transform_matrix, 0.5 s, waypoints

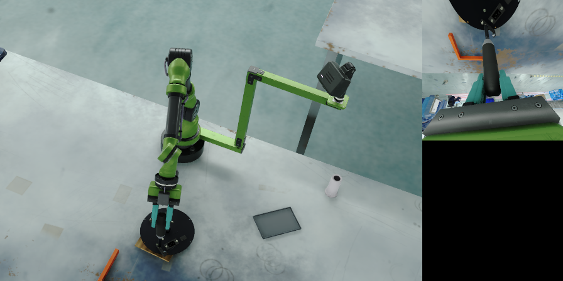R 479 132 976, 51 14 -85, -29 96 -2, 31. Camera 1297 494 2383, -64 -19 -75, -37 92 9
matrix: -0.808 -0.292 0.511 0.479 -0.260 0.956 0.135 0.132 -0.528 -0.024 -0.849 0.976; gripper: 0.031

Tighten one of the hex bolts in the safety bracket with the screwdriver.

matrix: -0.808 -0.291 0.511 0.479 -0.259 0.956 0.135 0.132 -0.528 -0.024 -0.849 0.973; gripper: 0.000
